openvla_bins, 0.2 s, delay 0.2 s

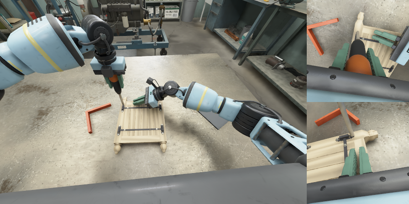R -95 1 590, -88 29 37, 0 -79 62, 8. L -162 -75 480, 0 62 79, 100 -1 1, 37. Base. Head -5 52. Camera 1269, 0 -62 -79

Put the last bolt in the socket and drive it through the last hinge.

128 128 128 128 128 128 21 128 128 128 128 128 128 0 128 128 128 128 128
